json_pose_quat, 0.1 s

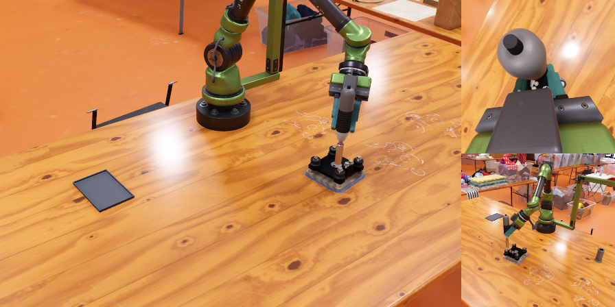R 454 34 174, 39 -51 -77, -79 -62 0, 33. Camera 1199 -852 815, -68 50 -54, 59 81 1
{"arm": {"position": [0.454, 0.034, 0.174], "rotation": [0.151, 0.846, -0.411, 0.306], "gripper": 0.033}}

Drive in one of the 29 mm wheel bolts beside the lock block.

{"arm": {"position": [0.464, 0.035, 0.176], "rotation": [0.150, 0.845, -0.410, 0.309], "gripper": 0.000}}
